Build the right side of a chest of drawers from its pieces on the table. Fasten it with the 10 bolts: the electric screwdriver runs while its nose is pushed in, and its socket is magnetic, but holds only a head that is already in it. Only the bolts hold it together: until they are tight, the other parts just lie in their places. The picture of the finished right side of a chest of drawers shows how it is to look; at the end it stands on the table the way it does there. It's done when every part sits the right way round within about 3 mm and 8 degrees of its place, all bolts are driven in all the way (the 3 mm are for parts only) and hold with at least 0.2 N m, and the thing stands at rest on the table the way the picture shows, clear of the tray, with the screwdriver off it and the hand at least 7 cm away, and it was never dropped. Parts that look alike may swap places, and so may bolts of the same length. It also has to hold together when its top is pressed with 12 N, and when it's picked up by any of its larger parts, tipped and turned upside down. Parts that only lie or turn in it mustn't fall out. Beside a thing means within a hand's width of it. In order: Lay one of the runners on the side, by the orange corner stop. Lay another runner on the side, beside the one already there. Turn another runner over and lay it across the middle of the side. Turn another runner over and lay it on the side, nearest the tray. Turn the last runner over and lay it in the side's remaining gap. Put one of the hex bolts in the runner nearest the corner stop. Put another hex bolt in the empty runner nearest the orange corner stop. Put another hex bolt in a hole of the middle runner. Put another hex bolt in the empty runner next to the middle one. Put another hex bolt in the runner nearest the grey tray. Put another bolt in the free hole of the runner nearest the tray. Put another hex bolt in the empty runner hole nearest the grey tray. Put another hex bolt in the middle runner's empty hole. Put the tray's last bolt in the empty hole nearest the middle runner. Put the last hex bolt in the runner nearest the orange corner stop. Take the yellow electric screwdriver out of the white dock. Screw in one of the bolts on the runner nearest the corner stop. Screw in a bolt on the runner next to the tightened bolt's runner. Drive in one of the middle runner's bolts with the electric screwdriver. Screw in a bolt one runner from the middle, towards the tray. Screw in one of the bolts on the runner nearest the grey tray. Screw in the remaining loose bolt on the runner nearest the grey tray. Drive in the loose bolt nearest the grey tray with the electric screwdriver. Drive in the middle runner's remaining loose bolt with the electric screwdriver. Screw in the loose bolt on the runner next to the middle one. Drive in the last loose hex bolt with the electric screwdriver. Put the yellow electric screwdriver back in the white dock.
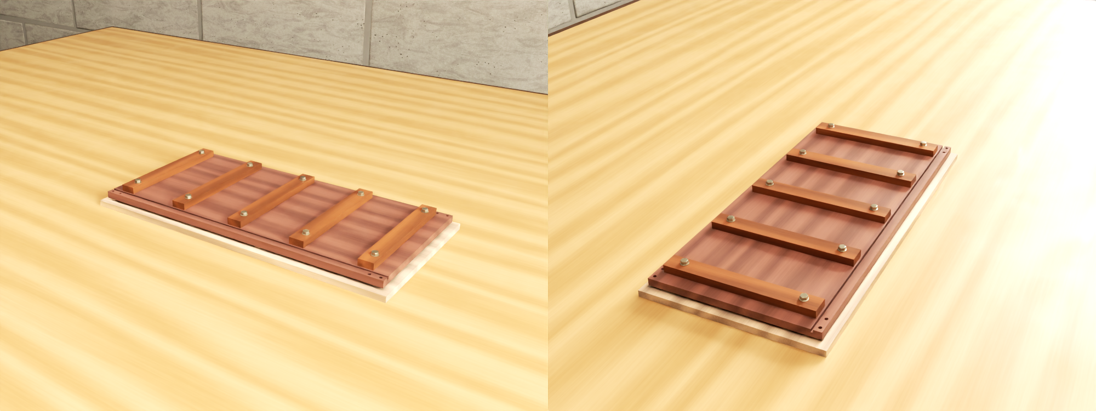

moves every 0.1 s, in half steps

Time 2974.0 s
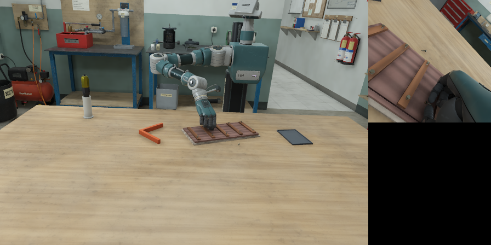C522 R532627542502600494538494408000t518536606i519558608m507544575r490540566l479539560e469569630

hold
hold
hold
R502498498
hold
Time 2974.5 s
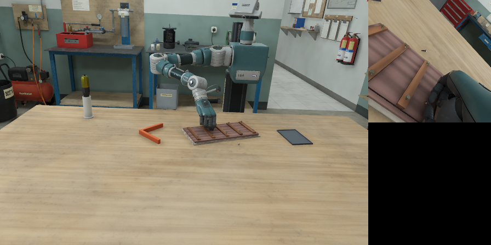C522 R532626542502600494538494408000t518536606i518558608m507544575r490540566l479539560e469569630

R502496498
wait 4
R502500502
hold
R504502502
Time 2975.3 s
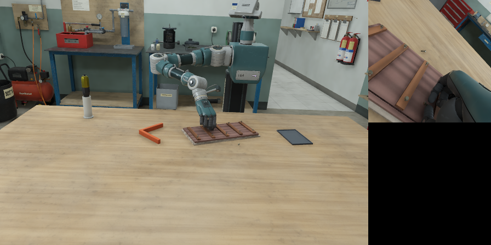C522 R532626541502600494538494408000t518536606i518558608m507544575r490540566l479539560e469569630

R502502502
R502504502
hold
R502498502
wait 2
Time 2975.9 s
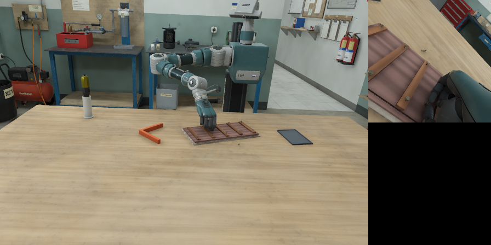C522 R532627542502600494538494408000t518536606i519558608m507544575r490540566l479539560e469570630

hold
hold
hold
hold
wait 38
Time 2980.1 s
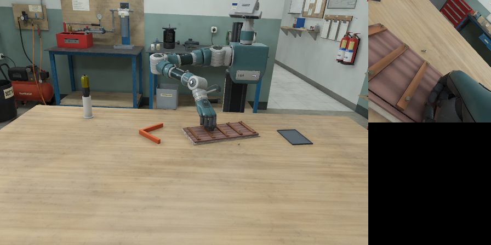C522 R532627542502600494538494408000t518536606i518558608m507544575r490540566l479539560e469570630

Rt500504500i501495500
hold
Ri500495500
Rt500503501i500496500
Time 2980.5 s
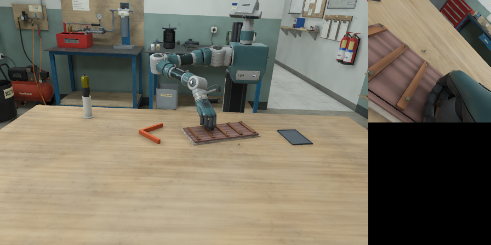C522 R532627541502600494538494408000t518539606i519553608m507544575r490540566l479539560e469570630

Rt500499500i500499500
Rt500500499i500499499m500500499r500500499l500500499
Rt500501499i501498499m500500498r500500498
Ri500498499
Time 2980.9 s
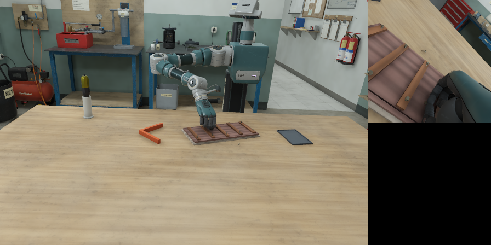C522 R532627542502600494538494408000t518539606i519552608m507544574r490540566l479539559e469570630

Rt500501500m500500498l500500499
Rr500500499
hold
hold
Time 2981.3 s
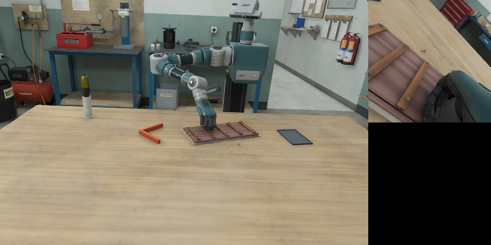C522 R532626542502600494538494408000t518540606i519551607m507544572r490540564l478539558e469570630

hold
hold
hold
hold
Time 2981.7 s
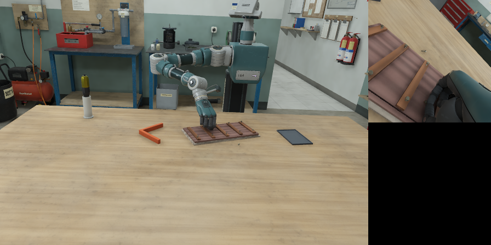C522 R532627542502600494538494408000t518540606i519551607m507544572r490540564l478539558e469570630

hold
hold
hold
hold
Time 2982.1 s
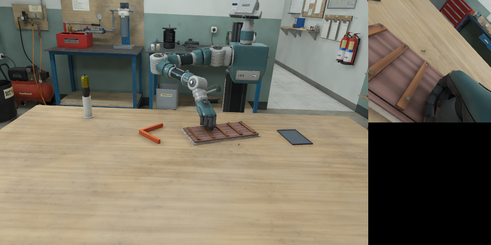C522 R532627542502600494538494408000t518540606i519550607m507544572r490540564l478539558e469570630

hold
hold
hold
hold
